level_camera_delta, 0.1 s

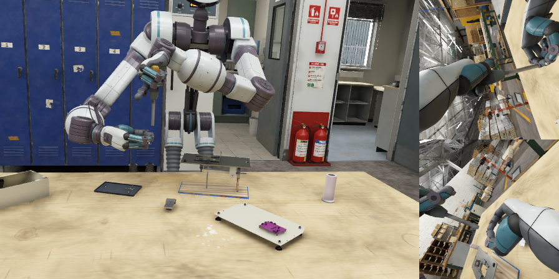R -169 302 1216, 94 2 34, 34 15 -93, 0, tips 24 50 133, 28 66 135, 9 55 83. L -123 131 1172, 62 40 -67, 71 6 70, 0, tips 85 -118 98, 31 -40 86, 8 -44 69. Base. Camera 532, 2 24 97, 100 -6 0

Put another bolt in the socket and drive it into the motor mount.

R500500500t500503499i500498499m500500500 L500499500500500500500t498500501i500499494m500495499
